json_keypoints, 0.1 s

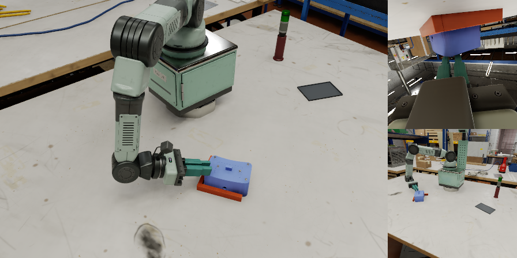R 350 -224 77, 46 85 -24, -88 48 0, 11. Camera 875 -688 816, -59 48 -65, 63 78 0
{"arm": {"points": [294.3, -326.7, 105.3, 363.6, -231.5, 77.0, 336.2, -216.7, 77.1]}}

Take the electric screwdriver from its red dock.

{"arm": {"points": [294.3, -326.7, 106.3, 363.6, -231.6, 78.1, 336.2, -216.7, 78.2]}}
